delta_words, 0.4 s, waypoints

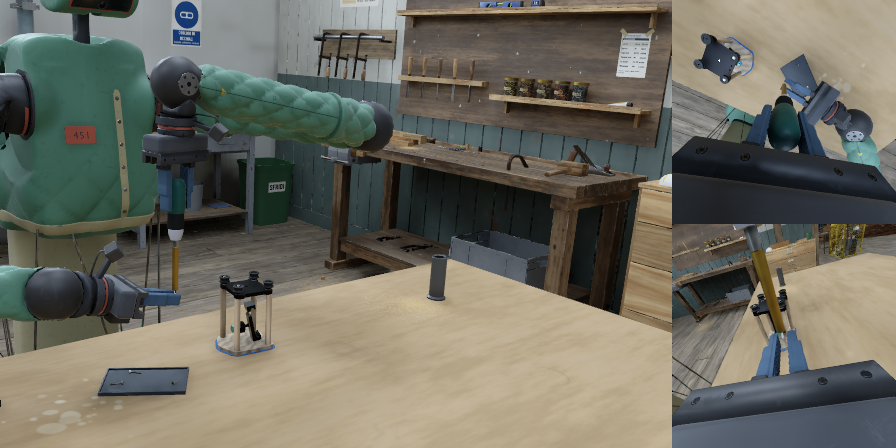R -278 437 1155, 75 22 63, 64 0 -76, 12. L -269 261 1162, -1 100 0, -57 -1 -82, 34. Camera 1344, 1 24 97, 100 -5 0

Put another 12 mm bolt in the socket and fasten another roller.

R left 10 up 2 near 9 tipleft 1 L up 1 close 10
